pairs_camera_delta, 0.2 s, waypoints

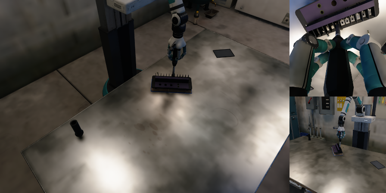R 193 -245 1208, 2 70 72, -19 -70 69, 27, tips 0 -20 144, 20 -6 145, 12 18 145, -13 19 145, -20 -6 145. Base. Camera 973, -1 -65 -76

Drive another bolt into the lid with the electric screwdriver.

position x=-1 y=+9 z=-10 rotation rx=+3.4 ry=+0.2 rz=-0.3 grip=-15 thumb thumb_x=+0 thumb_y=+20 thumb_z=-12 index index_x=-33 index_y=+22 index_z=-30 middle middle_x=-25 middle_y=-33 middle_z=-35 ring ring_x=+33 ring_y=-27 ring_z=-34 little little_x=+29 little_y=+7 little_z=-19 | base forward=+0 left=+0 turn_left=+0.0
